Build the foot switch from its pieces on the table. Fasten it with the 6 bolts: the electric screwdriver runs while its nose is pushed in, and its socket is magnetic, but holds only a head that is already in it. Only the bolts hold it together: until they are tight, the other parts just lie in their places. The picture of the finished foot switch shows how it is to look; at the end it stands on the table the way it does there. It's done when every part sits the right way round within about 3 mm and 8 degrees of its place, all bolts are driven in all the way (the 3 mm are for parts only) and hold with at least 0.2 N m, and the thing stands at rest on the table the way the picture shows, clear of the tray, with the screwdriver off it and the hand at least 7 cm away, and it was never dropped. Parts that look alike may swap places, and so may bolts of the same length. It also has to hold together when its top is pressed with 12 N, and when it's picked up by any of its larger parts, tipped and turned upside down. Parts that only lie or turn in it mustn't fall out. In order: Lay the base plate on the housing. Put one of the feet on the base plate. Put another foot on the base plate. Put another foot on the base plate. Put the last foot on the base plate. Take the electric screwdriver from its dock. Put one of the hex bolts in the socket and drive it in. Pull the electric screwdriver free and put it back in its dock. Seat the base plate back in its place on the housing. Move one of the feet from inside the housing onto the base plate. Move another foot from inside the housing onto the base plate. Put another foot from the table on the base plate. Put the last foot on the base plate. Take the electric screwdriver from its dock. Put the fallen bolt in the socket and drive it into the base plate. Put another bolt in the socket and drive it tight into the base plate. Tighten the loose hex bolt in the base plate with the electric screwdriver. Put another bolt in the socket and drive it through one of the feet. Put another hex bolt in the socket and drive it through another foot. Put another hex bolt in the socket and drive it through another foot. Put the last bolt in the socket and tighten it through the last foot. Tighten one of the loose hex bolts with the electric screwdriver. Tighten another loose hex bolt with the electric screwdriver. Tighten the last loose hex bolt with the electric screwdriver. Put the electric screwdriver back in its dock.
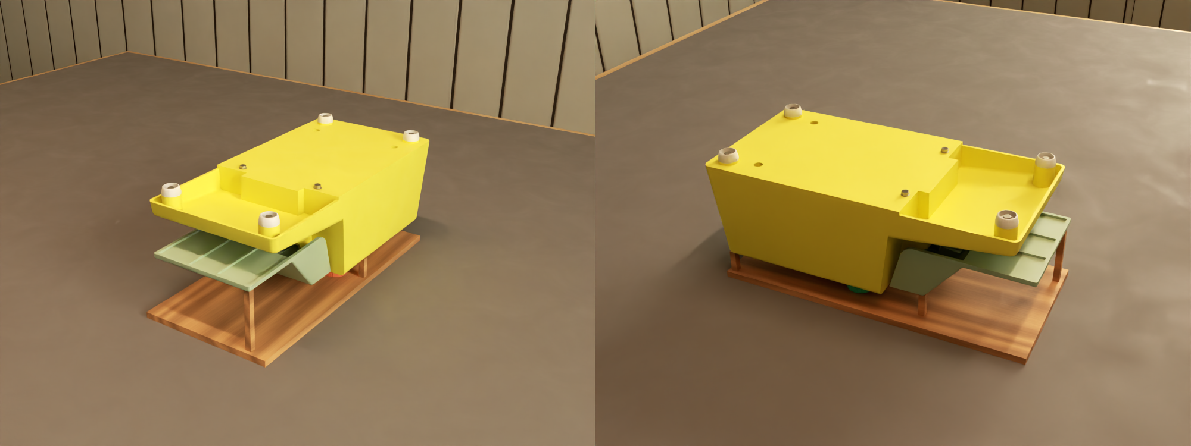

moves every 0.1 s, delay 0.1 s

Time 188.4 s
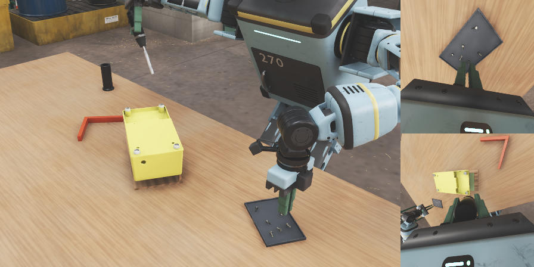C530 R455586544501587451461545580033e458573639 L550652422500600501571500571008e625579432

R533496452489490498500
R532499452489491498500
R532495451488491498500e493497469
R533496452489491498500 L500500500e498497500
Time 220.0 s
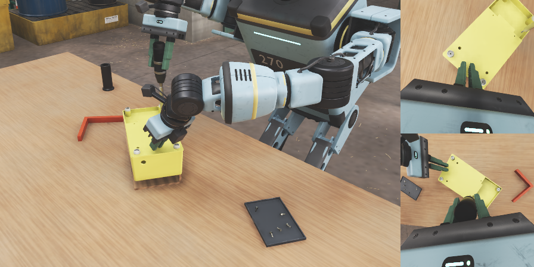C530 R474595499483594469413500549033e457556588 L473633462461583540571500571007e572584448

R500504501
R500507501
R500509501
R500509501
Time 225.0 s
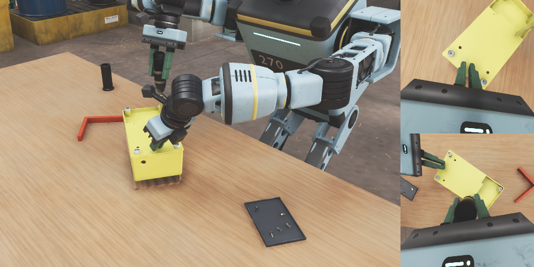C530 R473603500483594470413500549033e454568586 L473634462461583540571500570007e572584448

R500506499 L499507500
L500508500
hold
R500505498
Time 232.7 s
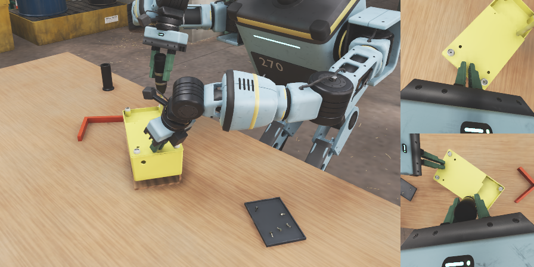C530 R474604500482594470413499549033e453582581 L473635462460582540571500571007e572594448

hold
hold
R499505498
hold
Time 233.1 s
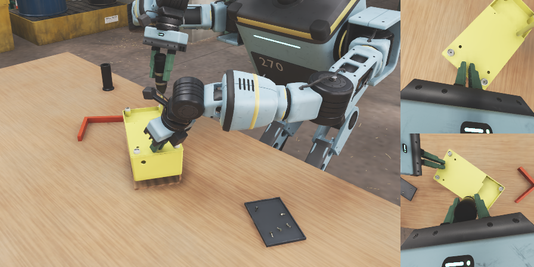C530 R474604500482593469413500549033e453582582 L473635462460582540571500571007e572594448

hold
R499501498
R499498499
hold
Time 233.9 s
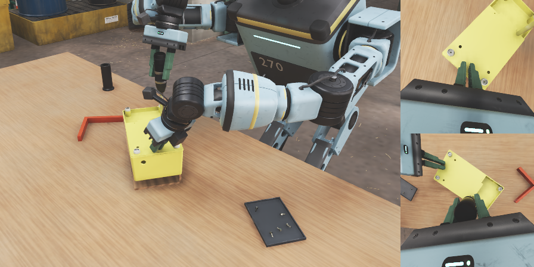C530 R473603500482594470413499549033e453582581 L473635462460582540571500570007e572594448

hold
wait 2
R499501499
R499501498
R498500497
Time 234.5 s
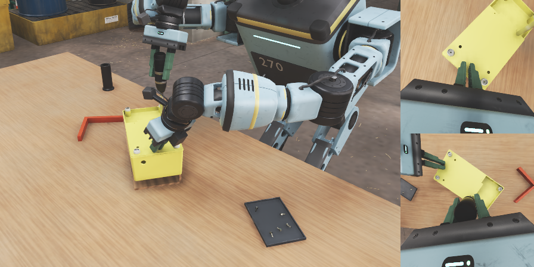C530 R473603500482594470413499549033e453581581 L473635462460582540571500570007e572594448

R499500496
R500500496
R502500497
R502500498
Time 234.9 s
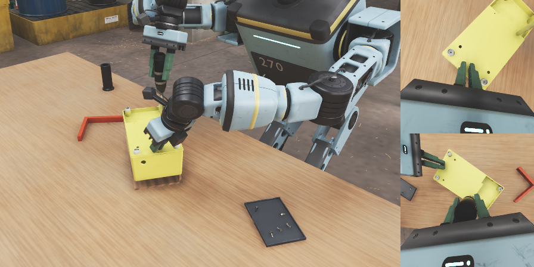C530 R473603500482594471413499550033e453581580 L473635462460582540571500570007e572594448

R502500500
R500500501
R499501501
R497501501
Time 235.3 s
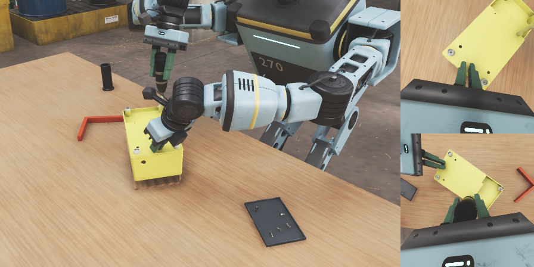C530 R474603500482594470413499549033e453581581 L473635462460582540571500570007e572594448

R497501500
R496501498
R497501497
R498500496
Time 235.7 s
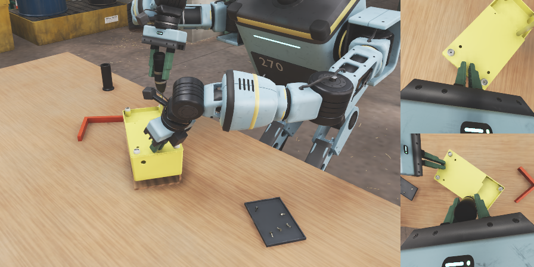C530 R473603500483594470413501549033e453582581 L473635462460582540571500570007e572594448

R499500497
R499500497
hold
hold
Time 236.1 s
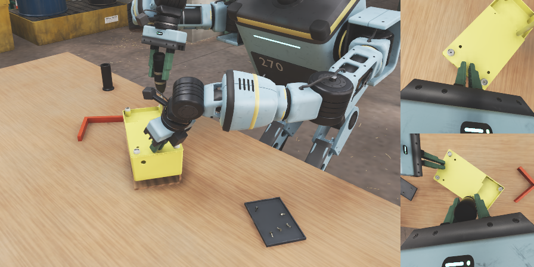C530 R473603500483594471413500549033e453581580 L473635462460582540571500571007e572594448

R499500498
hold
R499502500
R500503502
R500505502 L500508500
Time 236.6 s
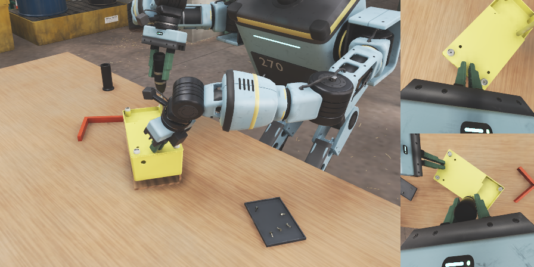C530 R473603500483594470413500549033e453581581 L473635462460582540571500571007e572594448

hold
R499505500
L500509500
R499505500
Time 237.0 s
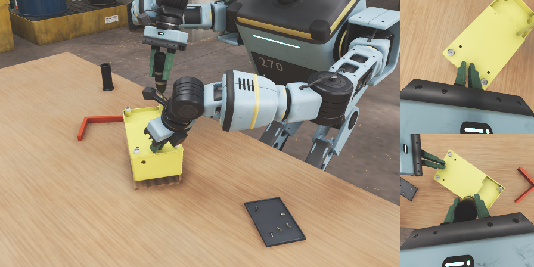C530 R474603500482593469413500549033e453582582 L473635462460582540571500571007e572594448

R499506500
L500508500
hold
R499506499
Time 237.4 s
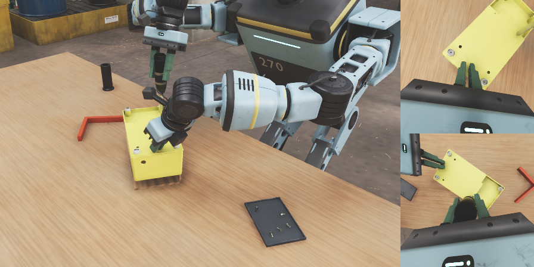C530 R474604501482593469413500549033e453582582 L473635462460582540571500571007e572594448

L501509499
hold
L500509500
hold
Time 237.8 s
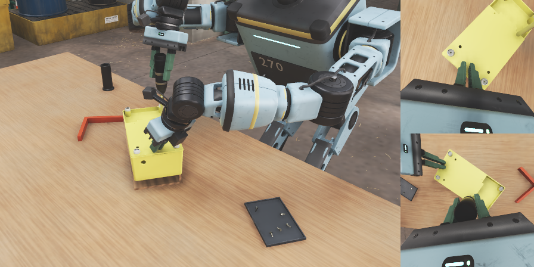C530 R474604500482593468413500549033e453582582 L473635462460582540571501570007e572594448

hold
hold
hold
Re501510496 Le499512503
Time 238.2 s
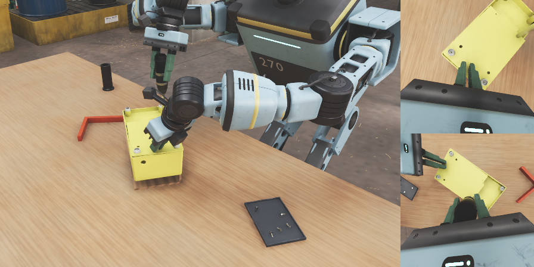C530 R474604500483593468413501549032e453583582 L473635462460582540571500570007e572594448

R497504501
R497501500e500498499
R498497501
R498494501e500488501
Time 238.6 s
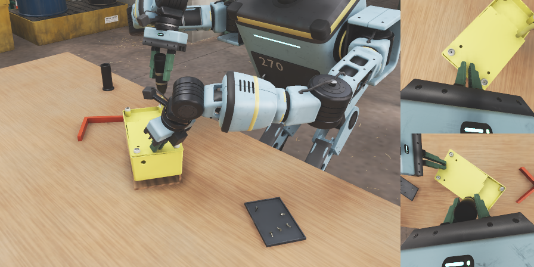C530 R474604500483593468413501549033e453584581 L473635462460582540571500570007e572596448

R498490501e501484501
R498488501e502483501
R499488501 Le499501502
R500494500e501492500
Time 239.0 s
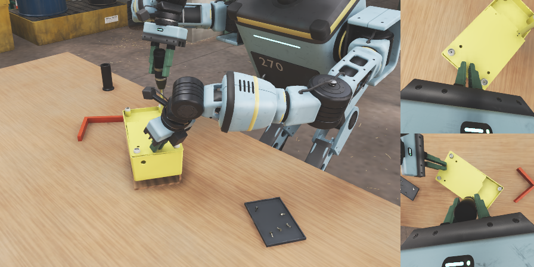C530 R473600501482594469413500549033e453579582 L473635462460582540571500570007e572595449

Le500506499
R499496499e500495502
Le499505500
hold
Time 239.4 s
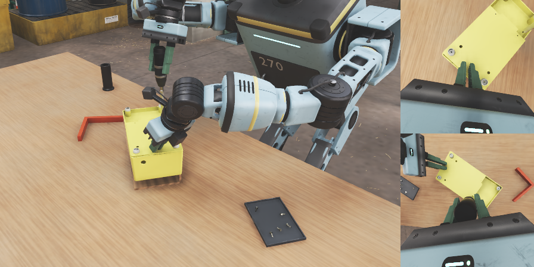C530 R474599501483594470413500549033e453578582 L473635462460582540571500570007e572596449

hold
hold
hold
hold
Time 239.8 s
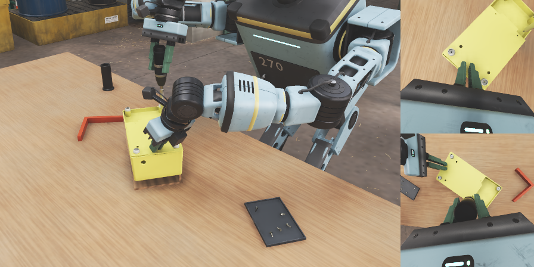C530 R473598501482594469413500549033e453578581 L473635462460582540571501570007e572596449

hold
hold
hold
hold
hold
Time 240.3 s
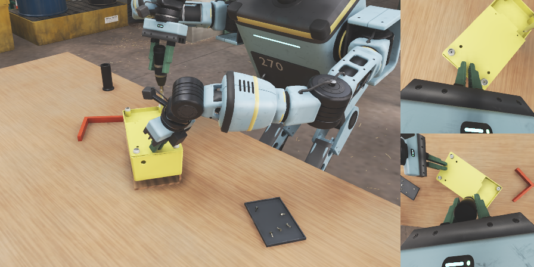C530 R473598501482594469413500549033e453578581 L473635462460582540571501570007e572596449

hold
hold
hold
hold
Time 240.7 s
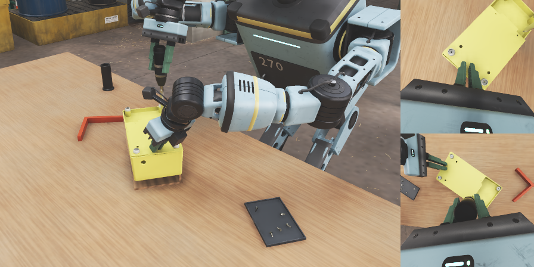C530 R473598501482594469413500549033e453578581 L473635462460582540571501570007e572596449

hold
hold
hold
hold
hold
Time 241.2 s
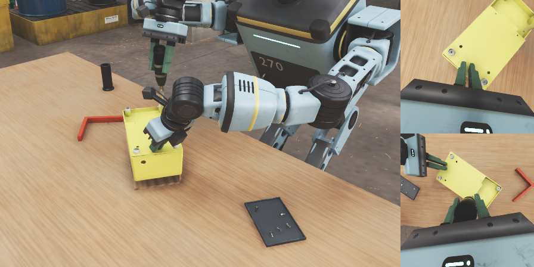C530 R473598501482594469413500549033e453578581 L473635462460582540571501570007e572596449

hold
hold
hold
hold
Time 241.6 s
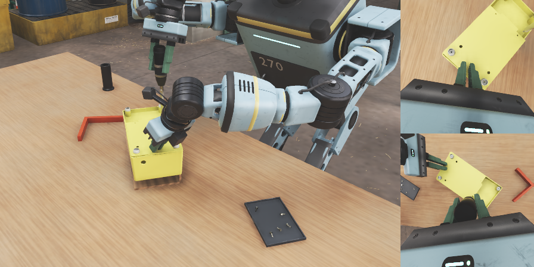C530 R473598501482594469413500549033e453578581 L473635462460582540571501570007e572596449

hold
hold
hold
hold
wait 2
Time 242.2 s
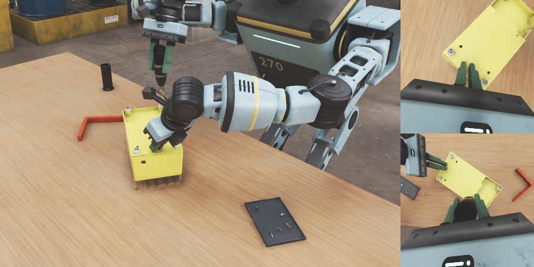C530 R473598501482594469413500549033e453578581 L473635462460582540571501570007e572596449

hold
hold
hold
hold
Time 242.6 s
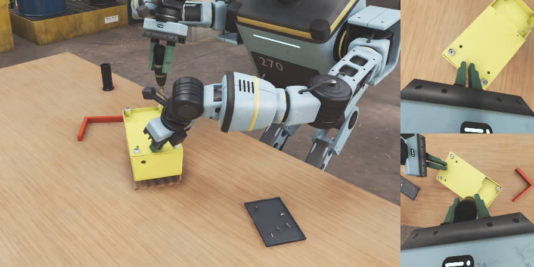C530 R473598501482594469413500549033e453578581 L473635462460582540571501570007e572596449

hold
hold
hold
hold
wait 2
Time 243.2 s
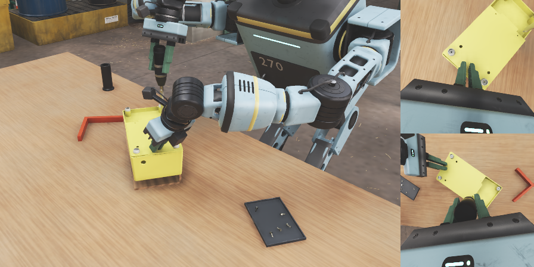C530 R473598501482594469413500549033e453578581 L473635462460582540571501570007e572596449

hold
hold
hold
hold
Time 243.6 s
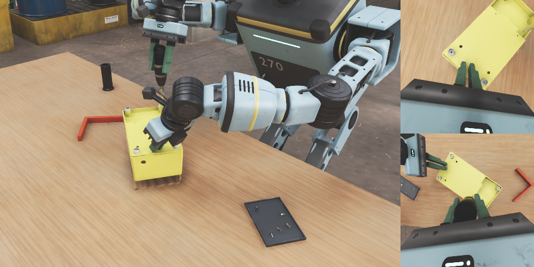C530 R473598501482594469413500549033e453578581 L473635462460582540571501570007e572596449

hold
hold
hold
hold
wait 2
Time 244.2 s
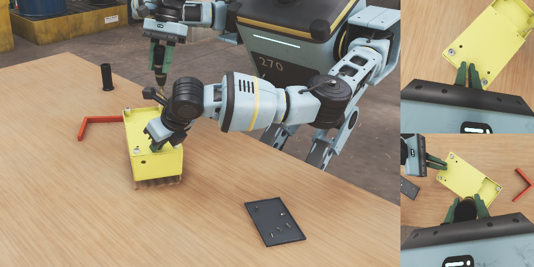C530 R473598501482594469413500549033e453578581 L473635462460582540571501570007e572596449

hold
hold
hold
hold
hold
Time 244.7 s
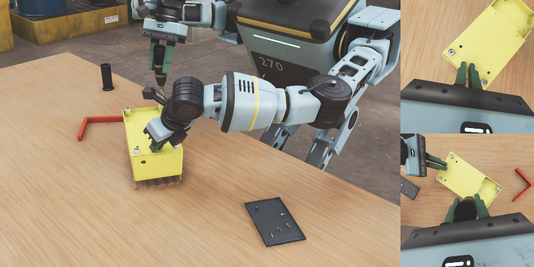C530 R473598501482594469413500549033e453578581 L473635462460582540571501570007e572596449

hold
hold
hold
hold
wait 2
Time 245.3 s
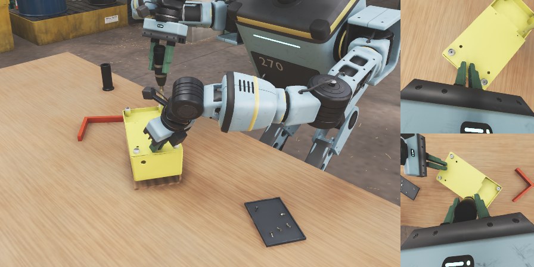C530 R473598501482594469413500549033e453578581 L473635462460582540571501570007e572596449

hold
hold
hold
hold
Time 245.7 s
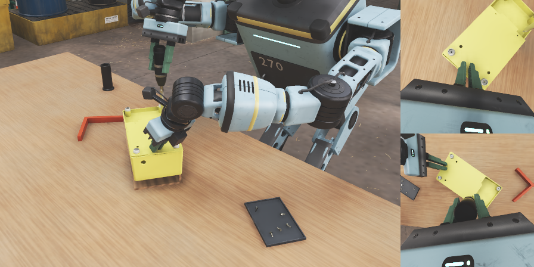C530 R473598501482594469413500549033e453578581 L473635462460582540571501570007e572596449

hold
hold
hold
hold
hold
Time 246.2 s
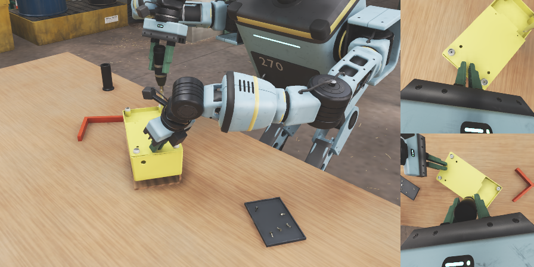C530 R473598501482594469413500549033e453578581 L473635462460582540571501570007e572596449

hold
hold
hold
hold
hold
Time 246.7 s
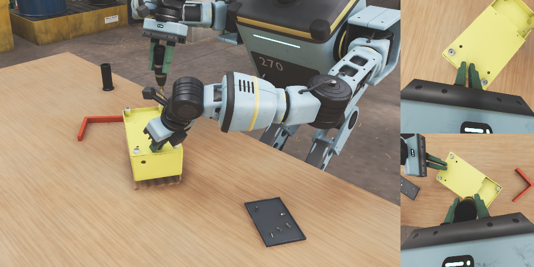C530 R473598501482594469413500549033e453578581 L473635462460582540571501570007e572596449

hold
hold
hold
hold
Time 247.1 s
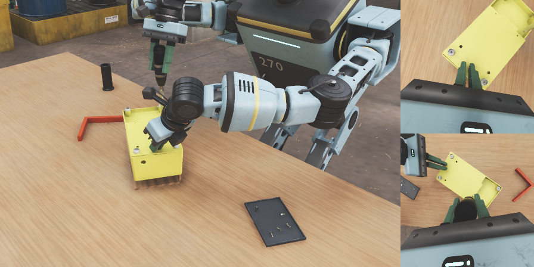C530 R473598501482594469413500549033e453578581 L473635462460582540571501570007e572596449

hold
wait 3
R500498499 L502507499
R501494498498500498500 L502505499
R504486496496501497500 L505501498
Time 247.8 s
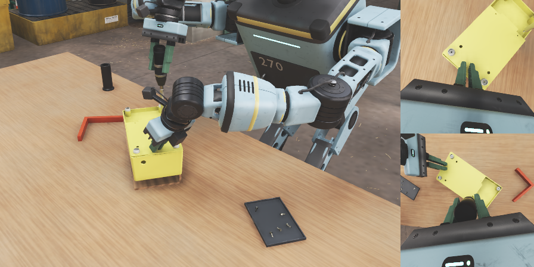C530 R474598500483594469413500549033e453578581 L473635462460582540571501570007e572596449

R509477493494502495500e501490499 L512495497
R515470488491502492500 L520490495
R521465484488502490500 L529487492
R527468481487502489500 L538490490500500500506
